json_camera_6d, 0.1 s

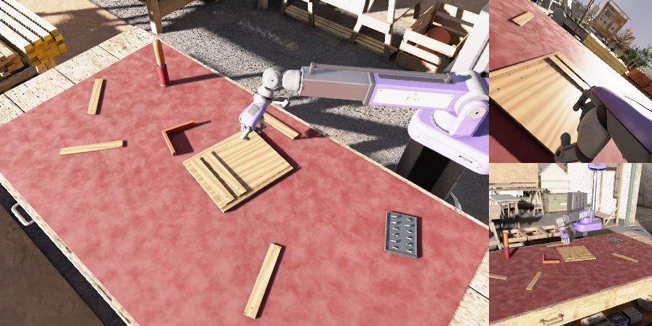R 36 -100 1431, 5 64 77, -74 54 -40, 24, tips 17 18 106, 17 78 106, 6 36 86, -8 31 78, -18 32 70. Base. Camera 1092, 0 -63 -77
{"arm": {"position": [0.036, -0.100, 1.431], "rotation": [0.672, 0.547, -0.499, -0.739, 0.544, -0.398], "gripper": 0.024, "thumb": [0.017, 0.018, 0.106], "index": [0.017, 0.078, 0.106], "middle": [0.006, 0.036, 0.086], "ring": [-0.008, 0.031, 0.078], "little": [-0.018, 0.032, 0.070]}, "base": [0.000, 0.000, 0.000]}

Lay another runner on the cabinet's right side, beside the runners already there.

{"arm": {"position": [0.073, -0.140, 1.455], "rotation": [0.692, 0.543, -0.475, -0.720, 0.564, -0.404], "gripper": 0.024, "thumb": [0.017, 0.018, 0.106], "index": [0.017, 0.078, 0.106], "middle": [0.006, 0.036, 0.086], "ring": [-0.008, 0.031, 0.077], "little": [-0.018, 0.032, 0.070]}, "base": [0.000, 0.000, 0.000]}
